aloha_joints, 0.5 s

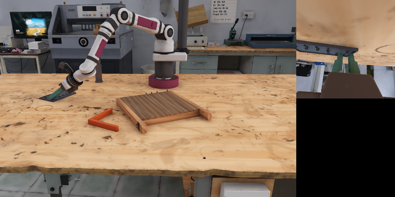R joints 45 68 79 -104 55 -57, 276 -521 22, -24 -79 -57, 96 -29 0, 12. Camera 1349 -32 384, -94 -4 -33, -4 100 -1
[0.778, 1.180, 1.372, -1.824, 0.952, -0.993, 0.15]

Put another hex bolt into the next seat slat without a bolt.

[0.786, 1.184, 1.390, -1.862, 0.925, -0.955, 0.15]
